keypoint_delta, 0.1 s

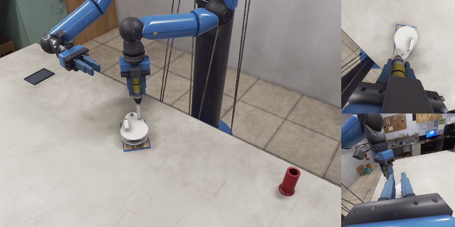R -259 570 908, 79 11 -60, -60 0 -80, 19. L -113 634 873, 1 100 1, -99 1 -14, 33. Base. Camera 818, 0 65 76, 100 0 0

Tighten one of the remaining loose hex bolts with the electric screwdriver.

R499500499501501501501501501 L501504500531500503465501494 B500500500
